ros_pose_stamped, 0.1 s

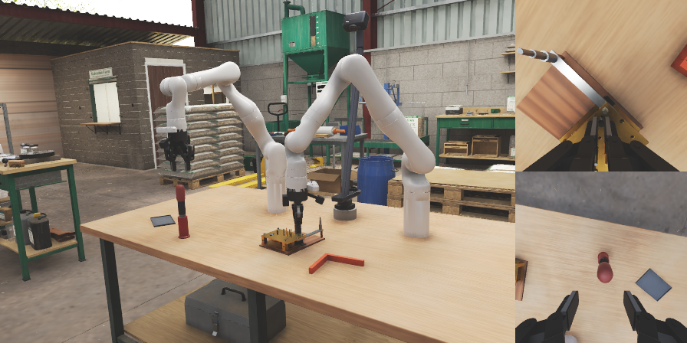R 553 -421 1050, 0 0 -100, 18 -98 0, 62. L 401 23 834, 1 -1 -100, 78 62 0, 8. Camera 1568 829 1297, -75 -63 -18, -64 77 -5
right_pose: {position: {x: 0.5530, y: -0.4212, z: 1.0503}, orientation: {x: -0.996, y: -0.090, z: 0.001, w: 0.001}}
right_gripper: {position: 0.0619}
left_pose: {position: {x: 0.4012, y: 0.0233, z: 0.8339}, orientation: {x: 0.434, y: 0.901, z: -0.001, w: 0.007}}
left_gripper: {position: 0.0081}

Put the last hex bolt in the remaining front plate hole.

right_pose: {position: {x: 0.5529, y: -0.4213, z: 1.0504}, orientation: {x: -0.996, y: -0.090, z: 0.001, w: 0.001}}
left_pose: {position: {x: 0.4012, y: 0.0245, z: 0.8329}, orientation: {x: 0.434, y: 0.901, z: -0.002, w: 0.007}}
left_gripper: {position: 0.0002}
